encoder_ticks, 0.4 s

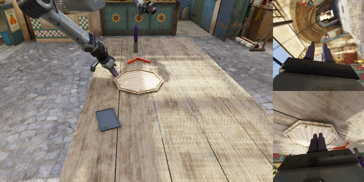R joints -24 86 -39 131 -5 -23 44, 251 -288 79, 36 35 -87, -77 64 -6, 6. L joints 81 76 -120 117 33 43 130, 426 166 411, 20 -96 21, 61 -5 -79, 27. Torso joints 479. Base. Camera 537 -1257 595, -13 83 -54, 99 16 1
1772,3027,1602,3534,1987,1788,2545,6,2972,2909,685,3383,2427,2541,3522,27,479,0,0,2048

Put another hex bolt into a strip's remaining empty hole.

1780,2950,1598,3534,1931,1721,2656,0,2971,2909,685,3383,2427,2541,3521,27,479,0,0,2048
